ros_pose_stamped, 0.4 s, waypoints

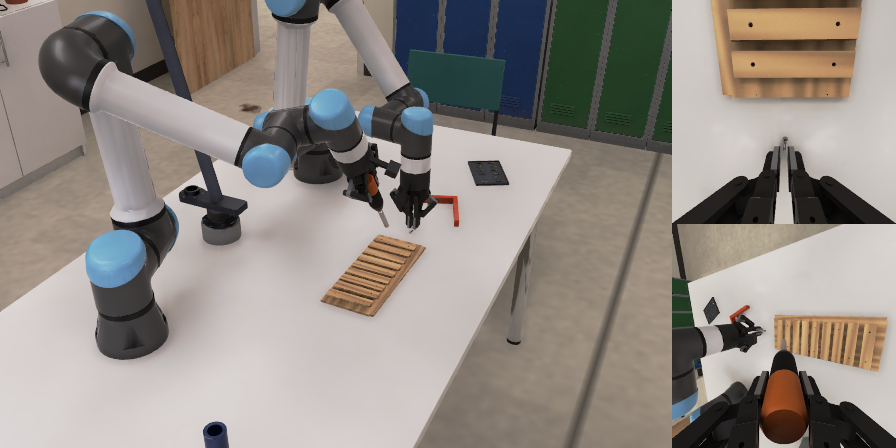R 435 -36 261, 3 54 -84, -1 -84 -54, 33. L 439 230 38, 0 0 -100, -100 2 0, 8. Camera 1014 -1300 1013, -40 76 -52, 89 45 -2
right_pose: {position: {x: 0.4349, y: -0.0361, z: 0.2610}, orientation: {x: -0.960, y: 0.009, z: -0.014, w: 0.280}}
right_gripper: {position: 0.0333}
left_pose: {position: {x: 0.4390, y: 0.2301, z: 0.0377}, orientation: {x: -0.700, y: 0.714, z: 0.003, w: 0.000}}
left_gripper: {position: 0.0080}

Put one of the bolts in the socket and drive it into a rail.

right_pose: {position: {x: 0.4348, y: -0.0365, z: 0.2619}, orientation: {x: -0.960, y: 0.009, z: -0.014, w: 0.281}}
right_gripper: {position: 0.0147}
left_pose: {position: {x: 0.4394, y: 0.2379, z: 0.0545}, orientation: {x: -0.700, y: 0.714, z: 0.004, w: -0.001}}
left_gripper: {position: 0.0090}
